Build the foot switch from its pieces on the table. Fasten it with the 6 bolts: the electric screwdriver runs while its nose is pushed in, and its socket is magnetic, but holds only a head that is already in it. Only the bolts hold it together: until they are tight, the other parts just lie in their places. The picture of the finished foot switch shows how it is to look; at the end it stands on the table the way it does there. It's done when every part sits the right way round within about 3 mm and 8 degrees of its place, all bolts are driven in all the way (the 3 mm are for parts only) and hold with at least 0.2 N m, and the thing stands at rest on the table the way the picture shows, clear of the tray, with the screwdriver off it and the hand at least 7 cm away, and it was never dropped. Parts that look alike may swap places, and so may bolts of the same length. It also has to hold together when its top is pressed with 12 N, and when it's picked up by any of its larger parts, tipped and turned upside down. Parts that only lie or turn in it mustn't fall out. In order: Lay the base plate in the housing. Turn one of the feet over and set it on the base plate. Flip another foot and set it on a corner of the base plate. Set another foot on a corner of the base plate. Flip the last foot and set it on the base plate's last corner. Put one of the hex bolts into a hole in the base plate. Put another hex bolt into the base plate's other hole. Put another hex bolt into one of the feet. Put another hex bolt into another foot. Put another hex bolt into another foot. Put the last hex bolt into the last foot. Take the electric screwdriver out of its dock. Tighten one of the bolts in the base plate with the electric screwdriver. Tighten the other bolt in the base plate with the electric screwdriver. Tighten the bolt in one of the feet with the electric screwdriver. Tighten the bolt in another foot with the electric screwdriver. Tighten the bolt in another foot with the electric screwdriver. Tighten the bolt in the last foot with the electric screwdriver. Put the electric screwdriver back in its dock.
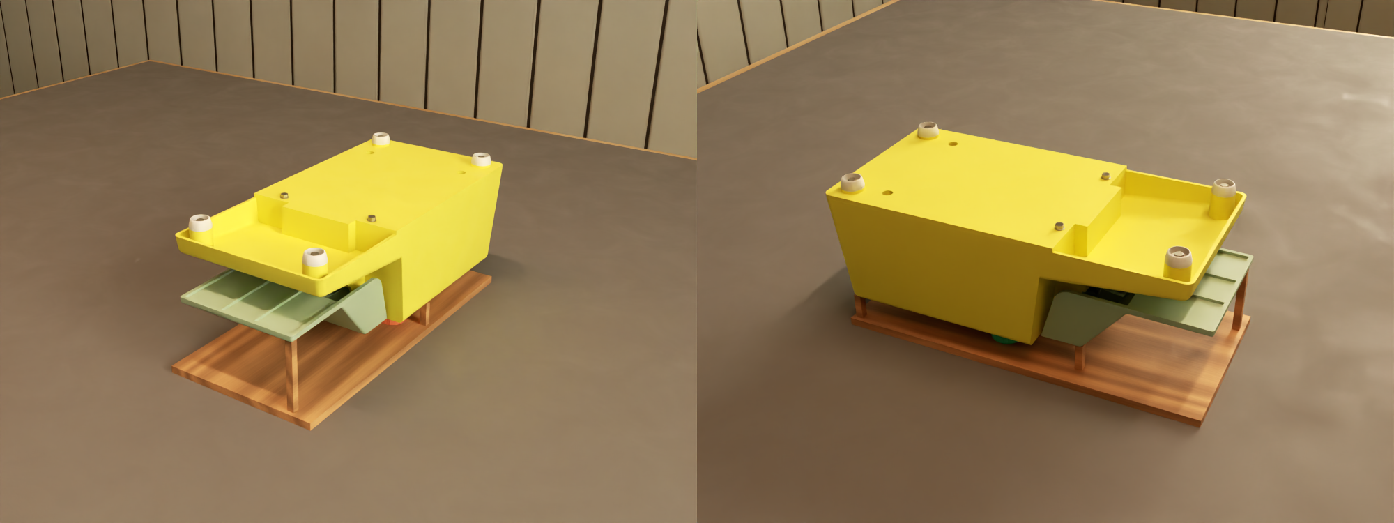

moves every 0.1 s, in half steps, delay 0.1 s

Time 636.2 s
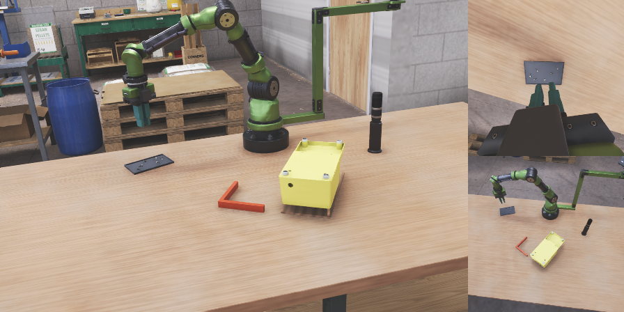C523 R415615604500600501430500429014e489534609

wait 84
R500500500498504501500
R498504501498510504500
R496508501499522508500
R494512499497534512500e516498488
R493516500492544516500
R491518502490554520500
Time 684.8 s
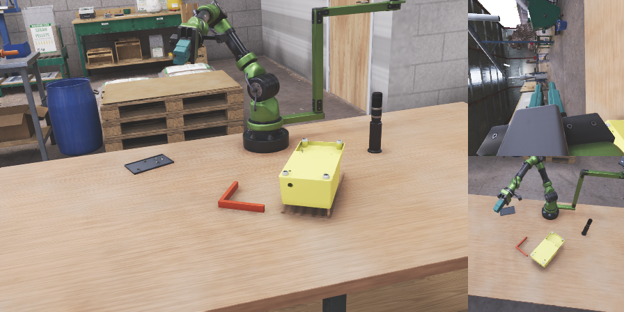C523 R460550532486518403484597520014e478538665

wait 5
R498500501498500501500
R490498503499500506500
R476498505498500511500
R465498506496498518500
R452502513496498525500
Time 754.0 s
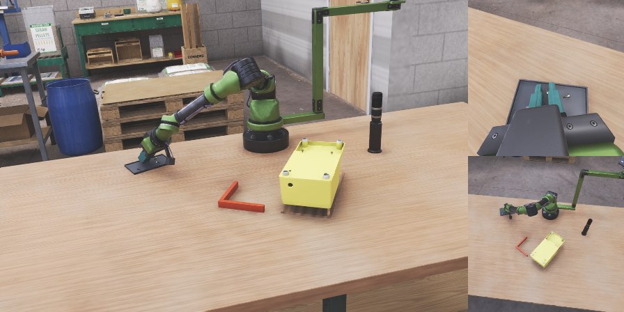C523 R407650617444568548564500577006e502571568

hold
hold
hold
hold
hold
hold
hold
hold
hold
hold
hold
hold
hold
hold
hold
hold
hold
hold
hold
hold
hold
hold
hold
hold
hold
R501502502
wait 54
R503496500
R506490495500500497500
R517482482501496492500
R532478469503494488500
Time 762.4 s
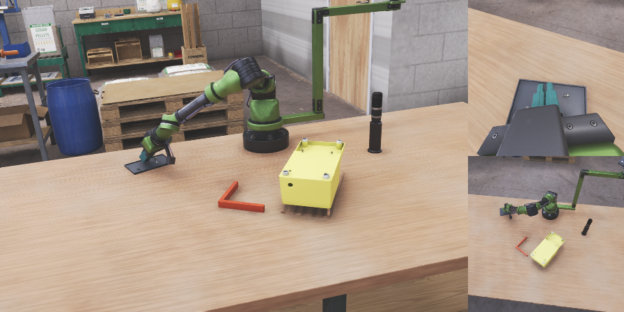C523 R408649616444568548564499577006e503570569

R547478453504492482500
R559480439505490476500
R568480430504488472500
R574480425503486470500
R577480423503484470500
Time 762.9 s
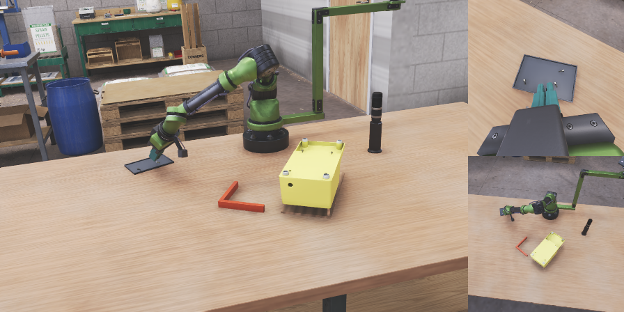C523 R421644603453576545556485582006e516562571

R577480426503484470500
R579478429503484470500e538470524
R583476434503484470500
R586474438501482472500
R591470445499482471500
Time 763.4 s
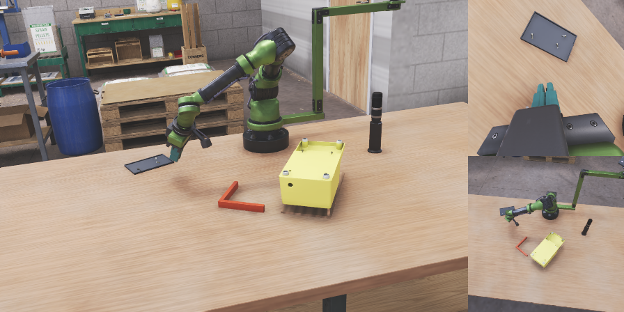C523 R443638583469585542537471588006e527553578

R593466451499482471500
R594468455499482471500
R597474460499482471500
R601480465497482470500
R605486470496480468500
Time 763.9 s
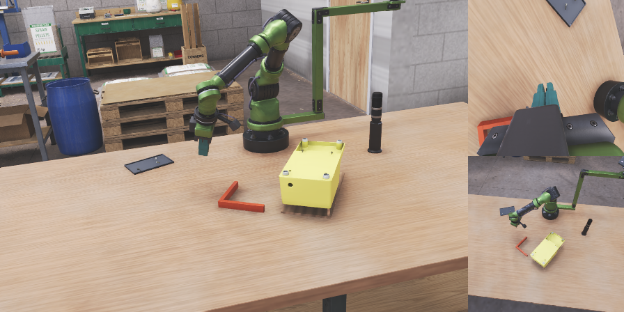C523 R468629570485592536512465593006e533542590

R607490473495480469500
R610492480493480470500
R610490488492478469500
R608486494492478469500
R608480502490478470500
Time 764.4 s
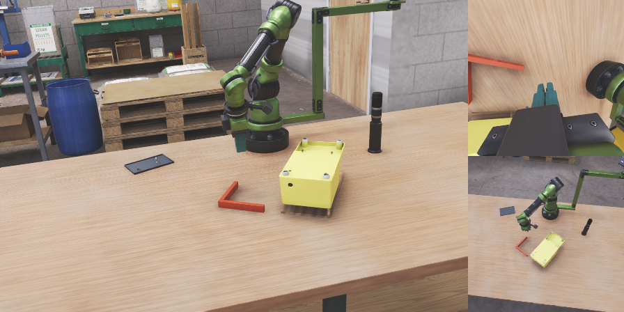C523 R497626564505595530485471594006e534534601

R609476506489478468500e492472556
R607476510487476470500
R603478511486478471500
R592484509488480474500
R572492506490484480500
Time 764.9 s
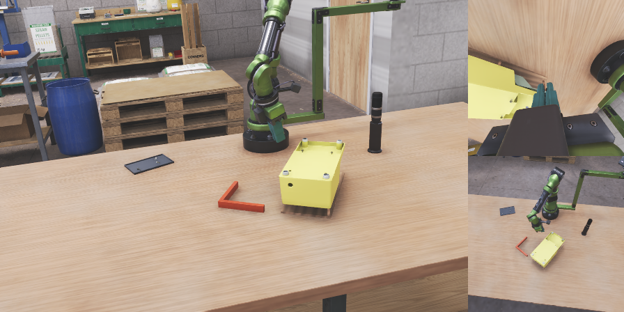C523 R526621565526594523459489590006e531527616

R551500505494490485500
R530506503496496491500
R511508502498498497500
R503504500
hold
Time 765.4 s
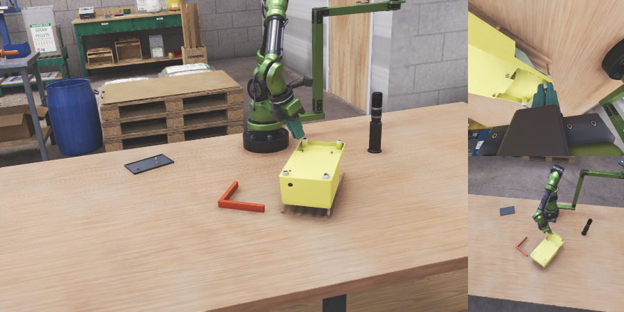C523 R538621567535592520450500587006e530525619

hold
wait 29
R503500500
R504502502
R507502502
R510502503
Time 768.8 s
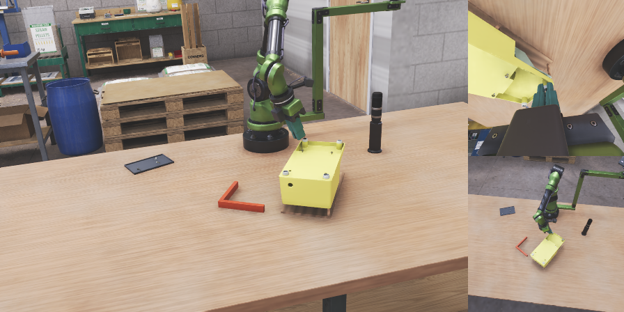C523 R539621567534592520450500587006e530526619

R511504504
R509506506
R507506502
R504506502
R501506502
